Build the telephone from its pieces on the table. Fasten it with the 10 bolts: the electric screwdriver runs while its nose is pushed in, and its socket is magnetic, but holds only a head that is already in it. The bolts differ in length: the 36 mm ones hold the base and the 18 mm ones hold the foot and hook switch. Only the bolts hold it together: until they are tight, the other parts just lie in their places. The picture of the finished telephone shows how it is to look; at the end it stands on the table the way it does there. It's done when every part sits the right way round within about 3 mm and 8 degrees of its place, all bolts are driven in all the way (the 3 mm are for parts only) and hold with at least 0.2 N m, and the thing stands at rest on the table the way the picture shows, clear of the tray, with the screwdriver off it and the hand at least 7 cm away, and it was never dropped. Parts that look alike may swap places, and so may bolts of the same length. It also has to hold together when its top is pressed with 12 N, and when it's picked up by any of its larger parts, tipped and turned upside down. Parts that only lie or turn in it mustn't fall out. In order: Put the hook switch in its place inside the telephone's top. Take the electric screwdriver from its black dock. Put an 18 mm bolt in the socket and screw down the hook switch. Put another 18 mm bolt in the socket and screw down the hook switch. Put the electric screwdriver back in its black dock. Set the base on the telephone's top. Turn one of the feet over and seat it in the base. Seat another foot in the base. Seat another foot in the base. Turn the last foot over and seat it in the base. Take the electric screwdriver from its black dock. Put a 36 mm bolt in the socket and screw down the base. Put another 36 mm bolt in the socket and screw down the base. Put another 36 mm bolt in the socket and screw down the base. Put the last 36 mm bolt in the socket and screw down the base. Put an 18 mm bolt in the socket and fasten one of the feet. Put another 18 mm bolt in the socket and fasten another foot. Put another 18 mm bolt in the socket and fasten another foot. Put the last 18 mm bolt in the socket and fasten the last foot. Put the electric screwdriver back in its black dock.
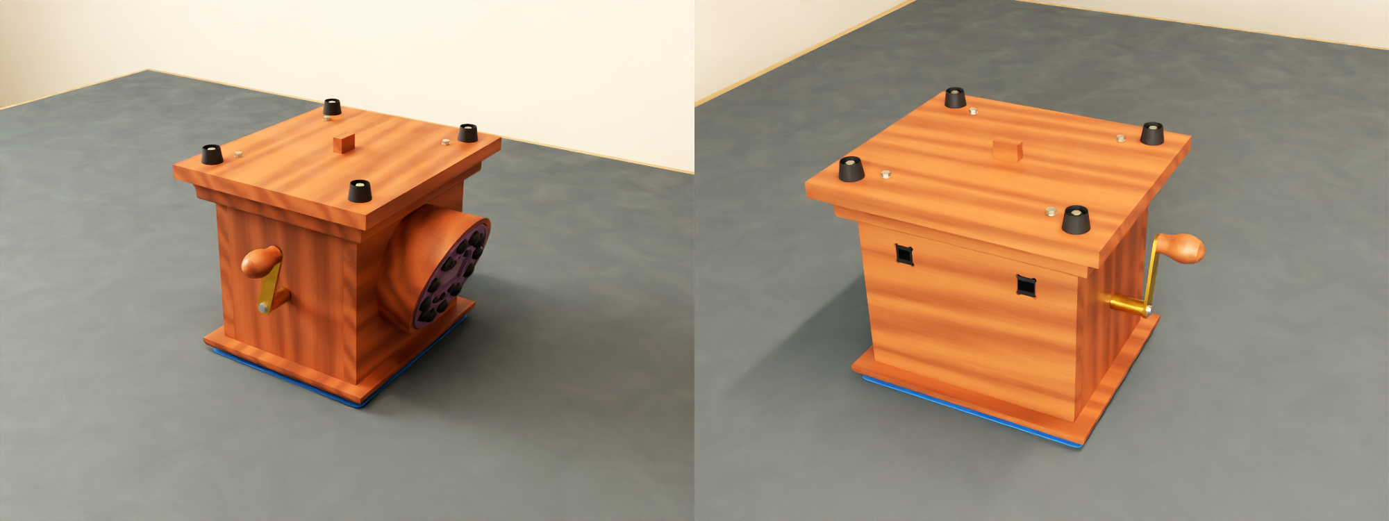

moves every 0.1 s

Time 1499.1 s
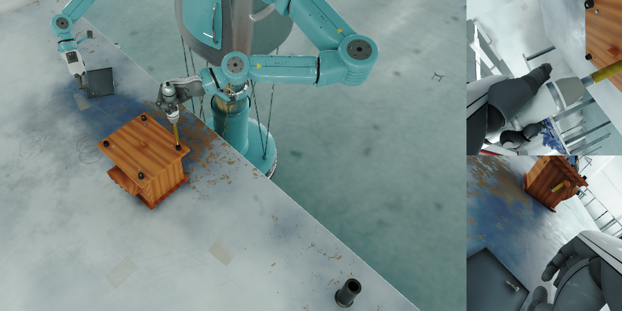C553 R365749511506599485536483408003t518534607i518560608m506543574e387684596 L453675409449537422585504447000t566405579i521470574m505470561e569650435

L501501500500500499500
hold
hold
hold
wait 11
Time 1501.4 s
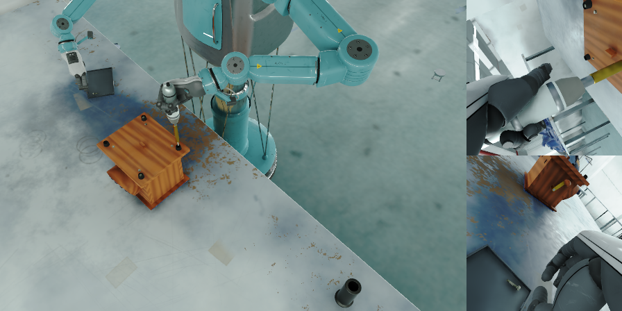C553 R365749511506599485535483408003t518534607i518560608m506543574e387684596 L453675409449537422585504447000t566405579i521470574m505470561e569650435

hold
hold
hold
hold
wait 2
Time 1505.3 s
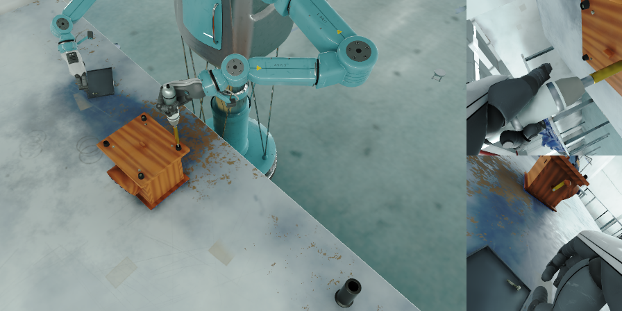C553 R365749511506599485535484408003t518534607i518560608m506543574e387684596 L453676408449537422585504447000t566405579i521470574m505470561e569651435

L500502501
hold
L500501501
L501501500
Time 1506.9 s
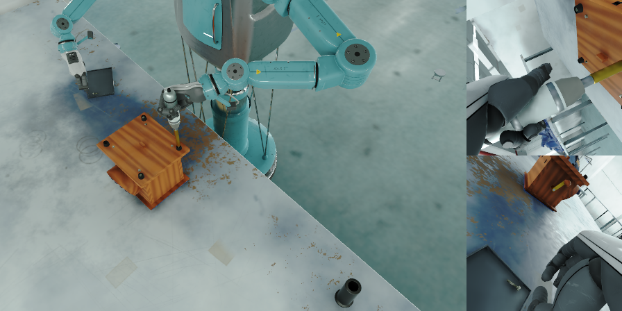C553 R365749511506599485535483408003t518534607i518560608m506543574e387684596 L453680409449537422585504447000t566405579i521470574m505470561e569654435

hold
L500500500
hold
hold
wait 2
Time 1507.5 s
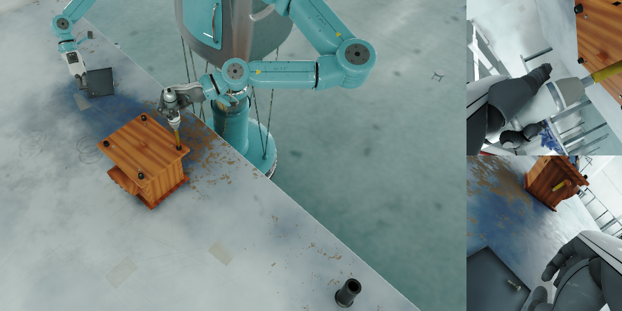C553 R365749511506599485535483408003t518534607i518560608m506543574e387684596 L453680409449537422585504447000t566405579i521470574m505470560e569654435

hold
hold
hold
hold
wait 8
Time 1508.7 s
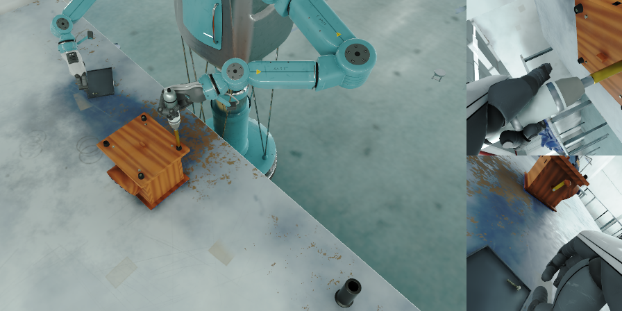C553 R365749511506599485535483408003t518534607i518560608m506543574e387684596 L453680409449537422585504447000t566405579i521470574m505470560e569654435

hold
L500501500
L500502500
L501504500
L501506500
L500507500
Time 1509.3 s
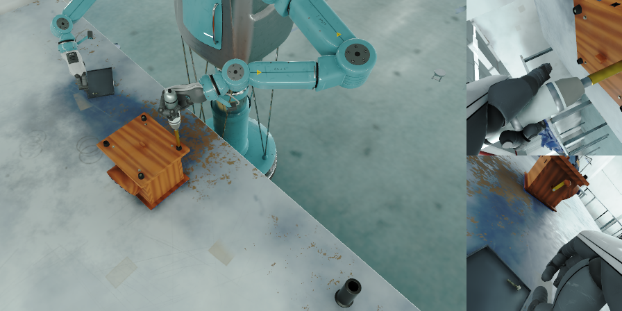C553 R365749511506599485535483408003t518534607i518560608m506543574e387684596 L453681409449537422585504447000t566405579i521470574m505470560e569654436

L500506500
L500506499
hold
L500506499
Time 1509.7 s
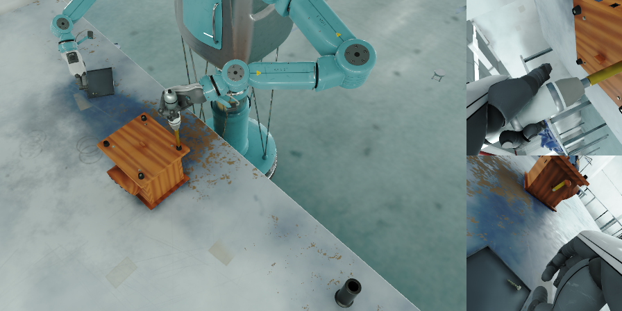C553 R365749511506599485535483408003t518534607i518560608m506543574e387684596 L453681409449538422585504447000t566405579i521470574m504471560e569654436

hold
hold
L500506500
hold
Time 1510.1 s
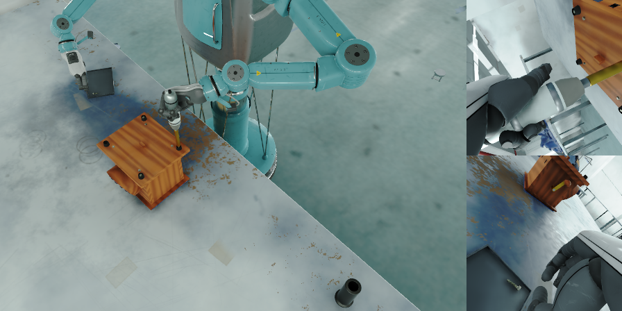C553 R365749511506599485535483408003t518534607i518560608m506543574e387684596 L453681409449538422585504447000t566405579i521470574m504471560e569654436

hold
hold
hold
hold
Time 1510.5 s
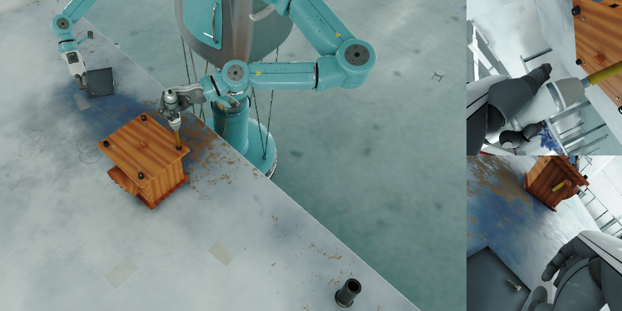C553 R365749511506599485535483408003t518534607i518560608m506543574e387684596 L453681409449538422585504447000t566405579i521470574m504471560e569654436

L500506500
hold
hold
L500506499
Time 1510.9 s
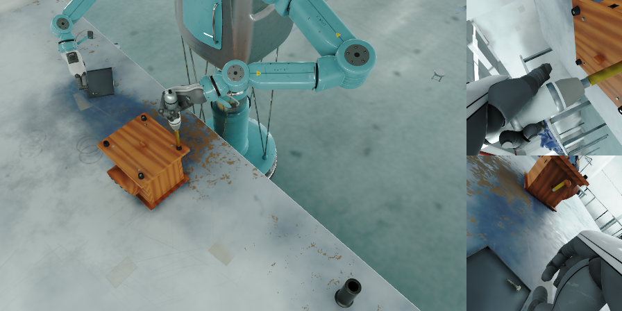C553 R365749511506599485535483408003t518534607i518560608m506543574e387684596 L454681409449538422585504447000t566405579i521470574m504471560e569654436

hold
hold
L500506500
hold
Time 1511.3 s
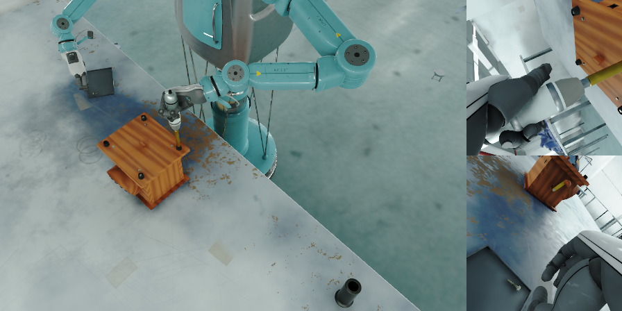C553 R365749511506599485535483408003t518534607i518560608m506543574e387684596 L454682409449538422585504447000t566405579i521470574m504471560e569654436

hold
L499507499
hold
hold
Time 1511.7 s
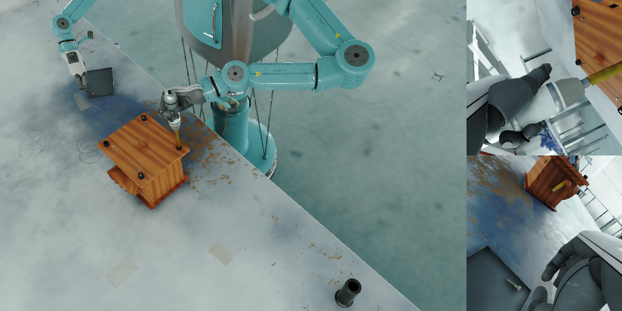C553 R365749511506599485535483408003t518534607i518560608m506543574e387684596 L453682409449538422585504447000t566405579i521470574m504471560e569655436

hold
hold
hold
hold
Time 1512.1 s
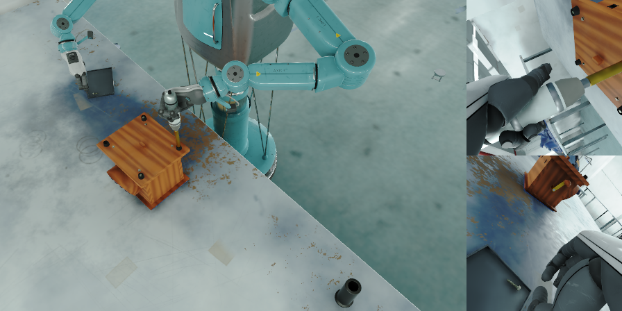C553 R365749511506599485535483408003t518534607i518560608m506543574e387684596 L453682409449538422585504447000t566405579i521470574m504471560e569655436

hold
L500506500
hold
L500506500
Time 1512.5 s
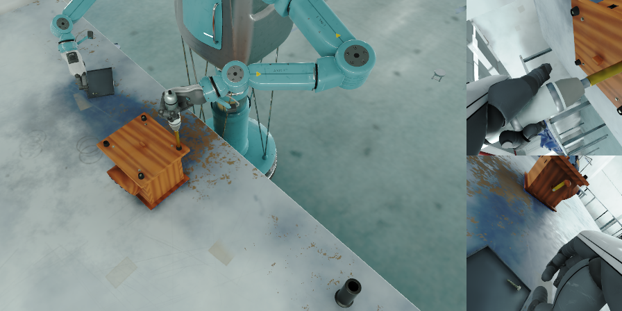C553 R365749511506599485535483408003t518534607i518560608m506543574e387684596 L453682409449538422585504447000t566405579i521470574m504471560e569655436

hold
L500507499
hold
hold
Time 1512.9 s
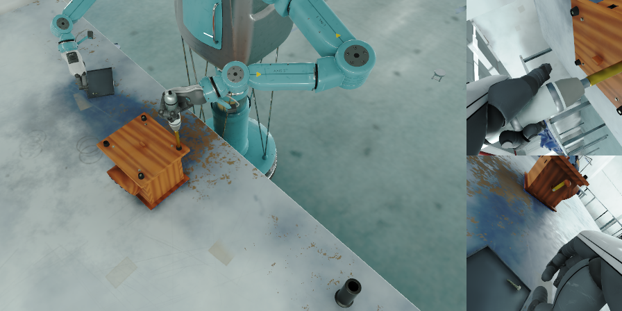C553 R365749511506599485535483408003t518534607i518560608m506543574e387684596 L453682409449538422585504447000t566405579i521470574m504471560e569655436

hold
hold
hold
L500507500
